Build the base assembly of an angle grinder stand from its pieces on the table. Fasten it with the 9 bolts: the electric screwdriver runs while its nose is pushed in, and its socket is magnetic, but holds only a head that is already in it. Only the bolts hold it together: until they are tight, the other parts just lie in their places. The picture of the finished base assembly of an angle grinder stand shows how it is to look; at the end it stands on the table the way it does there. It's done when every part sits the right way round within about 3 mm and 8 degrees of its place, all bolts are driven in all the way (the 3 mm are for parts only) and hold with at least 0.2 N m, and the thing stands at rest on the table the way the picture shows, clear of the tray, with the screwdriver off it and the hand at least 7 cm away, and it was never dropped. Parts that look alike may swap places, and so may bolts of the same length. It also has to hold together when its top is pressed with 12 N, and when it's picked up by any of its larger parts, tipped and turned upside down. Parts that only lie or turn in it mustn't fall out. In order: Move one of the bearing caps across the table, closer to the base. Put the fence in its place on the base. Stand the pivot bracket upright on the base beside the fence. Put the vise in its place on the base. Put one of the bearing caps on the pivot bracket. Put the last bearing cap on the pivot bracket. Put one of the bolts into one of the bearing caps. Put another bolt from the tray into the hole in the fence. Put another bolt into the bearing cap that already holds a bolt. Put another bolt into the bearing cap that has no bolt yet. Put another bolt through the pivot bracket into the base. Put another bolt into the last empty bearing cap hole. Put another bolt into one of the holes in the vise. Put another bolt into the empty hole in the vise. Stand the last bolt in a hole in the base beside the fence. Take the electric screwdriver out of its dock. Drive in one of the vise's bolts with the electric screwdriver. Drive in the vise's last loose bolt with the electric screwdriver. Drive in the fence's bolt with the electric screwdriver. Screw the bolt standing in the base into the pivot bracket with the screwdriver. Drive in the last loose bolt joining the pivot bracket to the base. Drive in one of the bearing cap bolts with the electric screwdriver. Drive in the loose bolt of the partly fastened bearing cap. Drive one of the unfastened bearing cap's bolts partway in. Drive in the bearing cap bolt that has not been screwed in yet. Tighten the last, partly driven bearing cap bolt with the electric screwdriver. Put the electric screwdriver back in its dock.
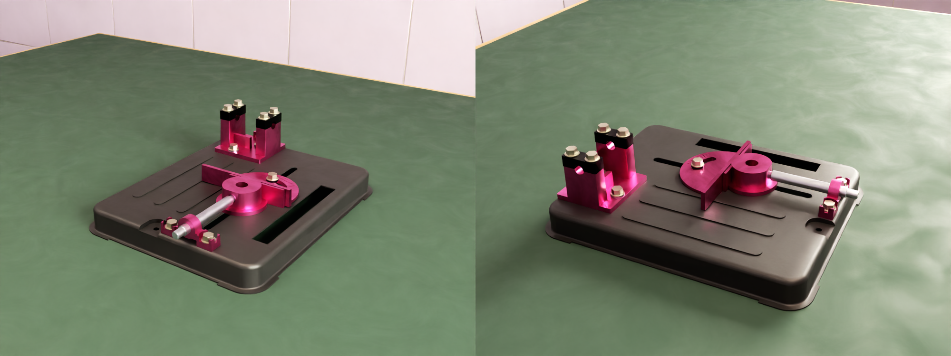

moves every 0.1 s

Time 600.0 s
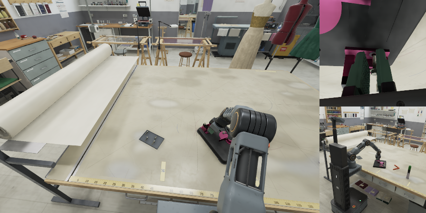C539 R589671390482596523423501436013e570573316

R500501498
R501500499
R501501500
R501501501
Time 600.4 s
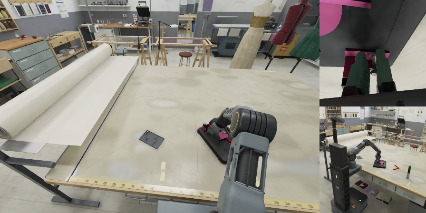C539 R589672390482596523423501436013e571573316

R500501501
hold
R499501500
hold
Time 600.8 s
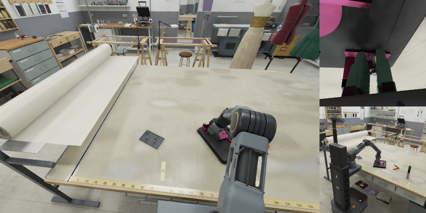C539 R589672390482596523423501436013e571574316

hold
R500500500
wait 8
R500501499
hold
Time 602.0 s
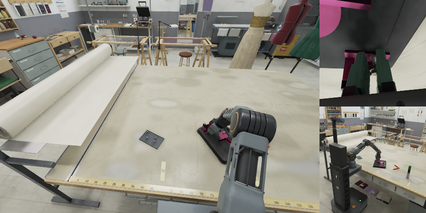C539 R589672390482596523423501436013e571574316

R501501500
R501501501
hold
R499501501
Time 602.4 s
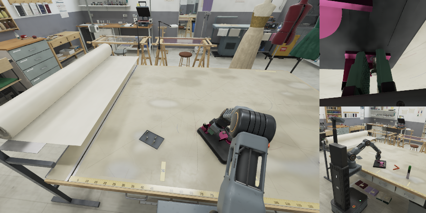C539 R589673390482596523423501436013e571574316

hold
hold
R499500500
R500501499
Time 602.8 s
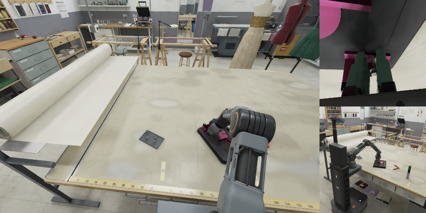C539 R589673390483596523423501436013e571574316

hold
hold
R500501501
hold
hold
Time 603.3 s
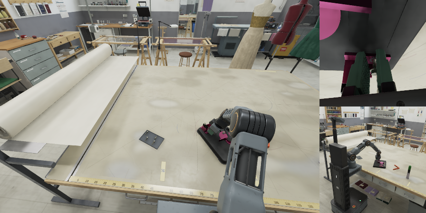C539 R589673390482596523423501436013e571575317

R500500500
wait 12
R500502500
R500504500
R500505500
R500504500500500500515
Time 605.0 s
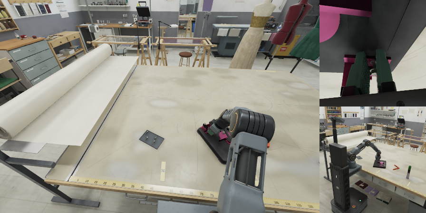C539 R589675390482596523423501436013e571575317

R500503500500500500510
hold
hold
hold
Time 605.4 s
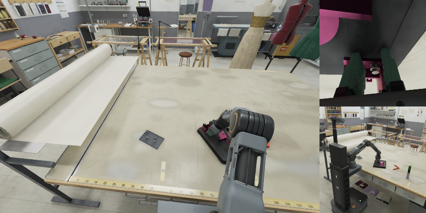C539 R589676390482596523423501436028e571576317

hold
R500499500
R501494499
R502490497
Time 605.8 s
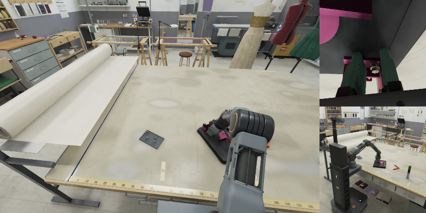C539 R589675390482596523423501436023e571575317

R503487497
R502487497
R501492498
R500497499
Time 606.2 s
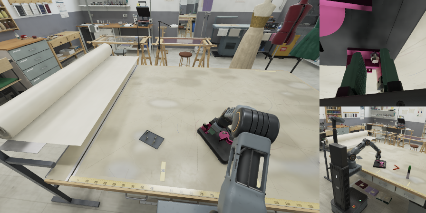C539 R590670389482596523423501436023e571572315

hold
hold
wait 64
R500499499500500500496
R495492496500497499500
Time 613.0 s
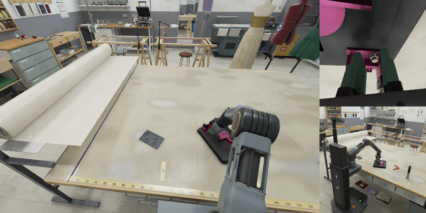C539 R590670389482596523423501436023e571572315

R489483491500494498500
R482472485501491497506
R478463480501488497500
R475458478501486497500
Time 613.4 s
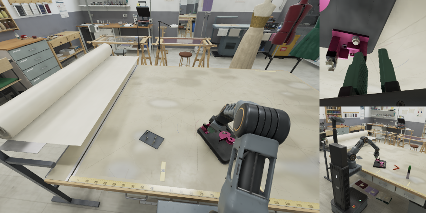C539 R582657382483596522433505426019e566562308

R473456477500486497500
R472457476500486497500
R472456476500485496500
R472456476500485496500
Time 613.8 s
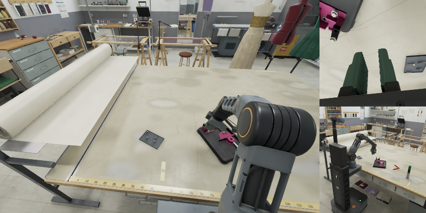C539 R570639373485597519450509414019e557550294

R472455475501485497500
R471456475501485497500
R470456475500484496500
R467460478500483496500
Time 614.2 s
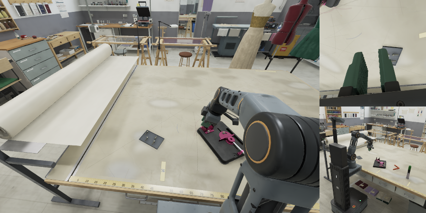C539 R558620362486597518471513405019e550542278

R465465481501482496500
R463472486501481495500
R463478491501481495500
R463487496500481495500
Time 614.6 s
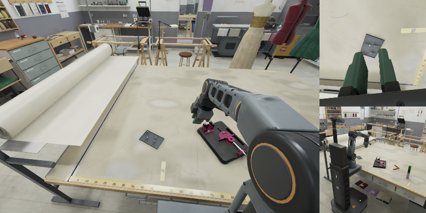C539 R543609357489598516498516401019e546539267

R462495500501481496500
R462505505501481496500
R463514510501481496500
R462523517501481496500
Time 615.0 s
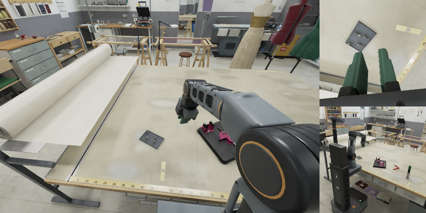C539 R527613360491599514527516405019e543540271

R461530523501482496500
R462535525501483496500
R465538525502484496500
R468539525502485496500
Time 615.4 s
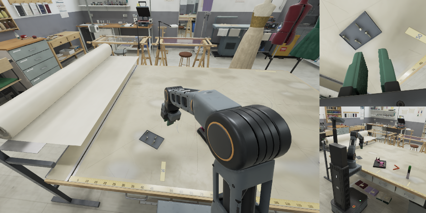C539 R513625369494599514548515413019e537545286

R471539526501487497500
R471540528501487497500
R470541529502487497500
R471541528502487497500
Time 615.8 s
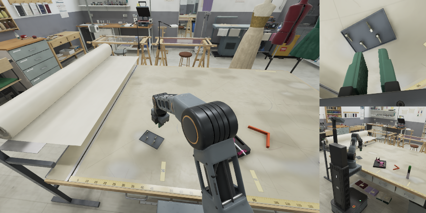C539 R499644381496599514566513426019e528555301

R472543529501487497500
R474542528501488498500
R474542527502488498500
R475540526502488497500
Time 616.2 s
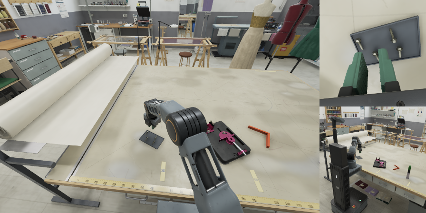C539 R488662393498599515579511440019e520571315

R476540526502488497500
R480535521501491498500
R487529514501494499500
R494517507
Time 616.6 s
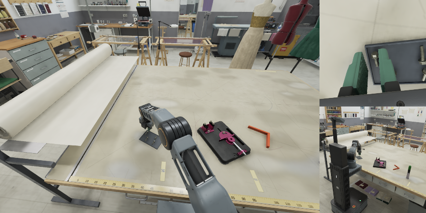C539 R480675400499599515586508450019e514589322

R498507503501499500500
hold
hold
hold
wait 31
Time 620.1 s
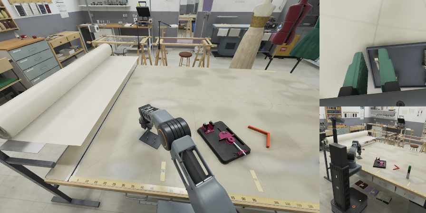C539 R480676400499599516586509450019e513591323

R502506500
R503513500
R503516500
R501512501
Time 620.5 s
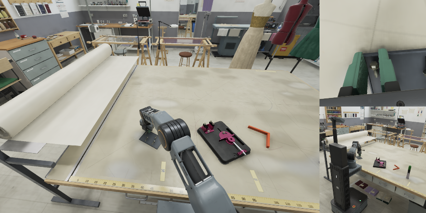C539 R481681400499599516586509450019e513593323

R500506501501501500500
R500502500
R500500499500500500500
hold
R500500500
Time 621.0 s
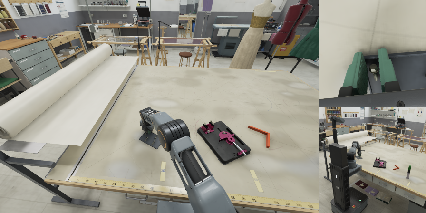C539 R481682400499599517586509450019e513594324

hold
hold
hold
R500500500500500500488
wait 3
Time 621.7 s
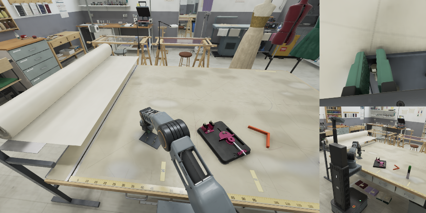C539 R481682400499599516586509450014e513594324

hold
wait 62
R500495500
R500489500
R508483500503500498500
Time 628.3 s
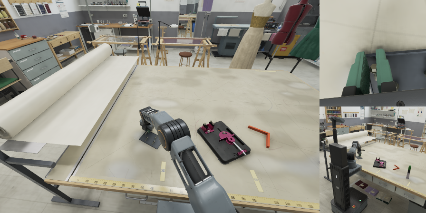C539 R481680400499599517586509450013e513592323

R522482499507500495500
R536481498512501493500
R544484497514501491500
R546486498515501490500
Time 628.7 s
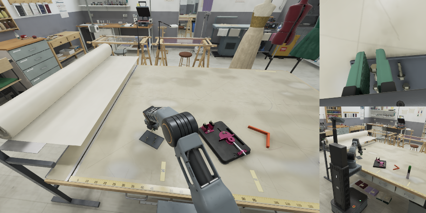C539 R494672400508595531586509450013e518579319

R544488499514500490500
R539489499513500492500
R534491498511501493500
R531492499510501493500
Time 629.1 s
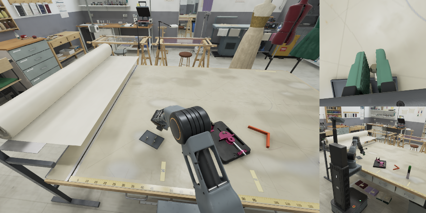C539 R510668399519586548587507451013e523570315

R530492500510501493500
R529493499510500494500
R529492498509500494500
R530492499509500494500
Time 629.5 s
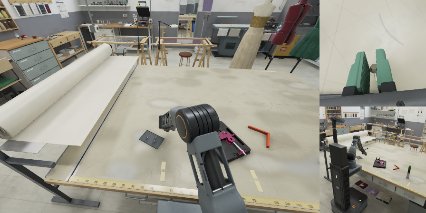C539 R523665398527576559587506452013e527566313

R531492500510501493500
R534492499511501492500
R534491498512501492500
R538490498514500492500
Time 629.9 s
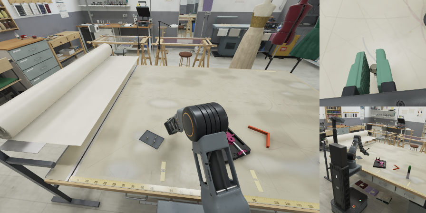C539 R537661398535563569587504452013e531563312

R544489498515500491500
R547488498516500490500
R547487498516501490500
R548488497517501489500
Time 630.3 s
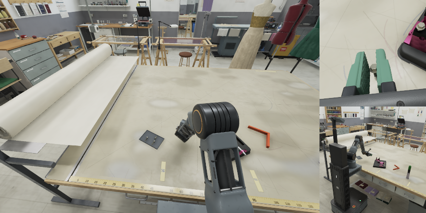C539 R556656397542541581588503452013e539563313

R549488496517501489500
R549489495516501490500
R547489494516501490500
R539496494513500491500
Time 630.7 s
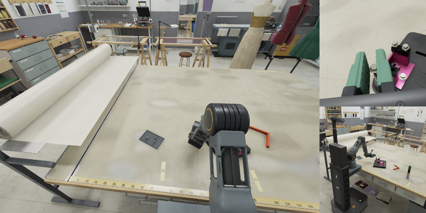C539 R576651395548515587588501452013e549567316

R527504496509500494500
R514506499505500497500
hold
R501501500
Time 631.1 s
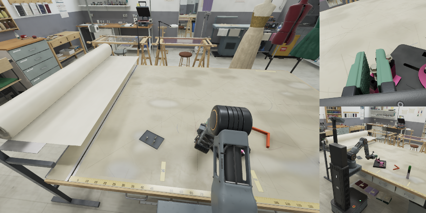C539 R583653394548505588588500452013e555572319

hold
R500500500
hold
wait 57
R499500501500501499500
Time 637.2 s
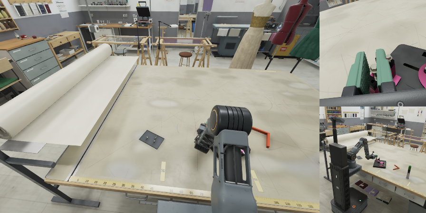C539 R583653394548505588588500452013e555572319

R496502502500501498500
R494503504500500497500
R495504503499500497500
R497503502
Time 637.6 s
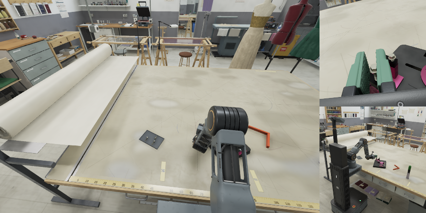C539 R581654395549503587587496451013e553573321

R498502500
R499502500
R501502499
R501502500
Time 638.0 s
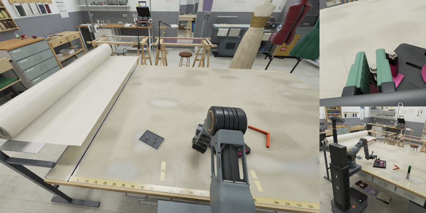C539 R581655395549503587587496451013e553574321

R501501501
R500501502
R499501501
R499501500
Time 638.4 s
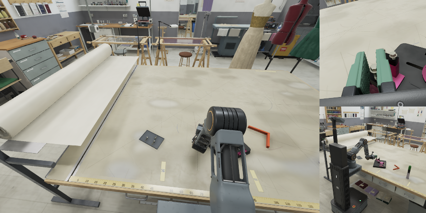C539 R581655395549503587587496451013e553575321

R499502499
hold
R500502499
R501501499
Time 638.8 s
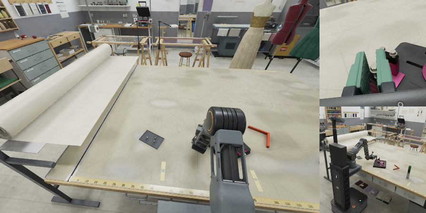C539 R581656395549503587587496451013e553575322

R501501500
R500501501
hold
hold
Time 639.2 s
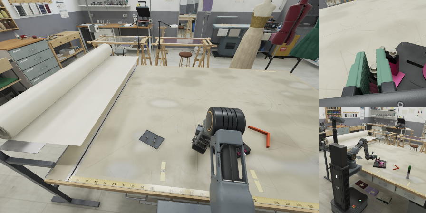C539 R581656395549503587587496451013e553575322

hold
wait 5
R501501500
R501502500
R501503500
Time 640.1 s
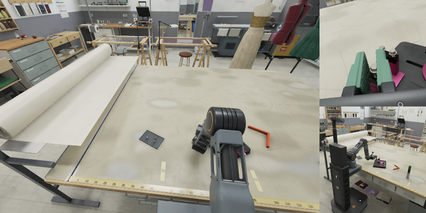C539 R581657395549504587587496451013e553576322

R500504500
R500504500
R500504500
R500503500
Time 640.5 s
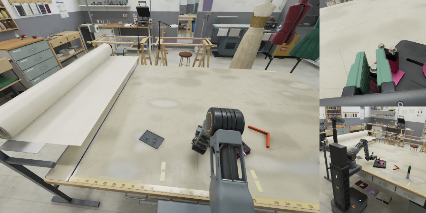C539 R581658395549503587587496451013e553577323

hold
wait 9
R500501500500500500514
R500501500500500500510
hold
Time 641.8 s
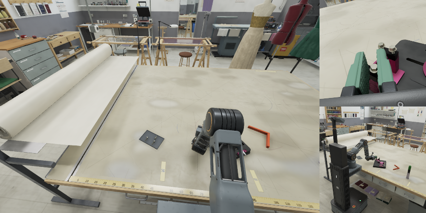C539 R581659395549503587587496451020e553578323

hold
hold
hold
R499499497
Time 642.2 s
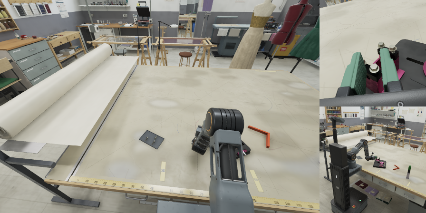C539 R581659395549503587587496451023e553578323

R495497491
R494497489
R496498493
hold
